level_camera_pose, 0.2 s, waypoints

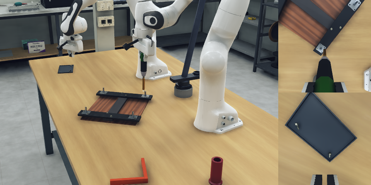R -460 706 2338, -1 100 -4, -77 2 64, 7. L 14 555 1775, -2 100 -1, -38 0 93, 30. Camera 789, 0 39 92, 100 1 0
R385676834499600496423502564007 L504639694498600499462500593030

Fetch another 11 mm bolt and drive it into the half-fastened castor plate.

R384683838500600500425500566009 L504638694498600499462500593000
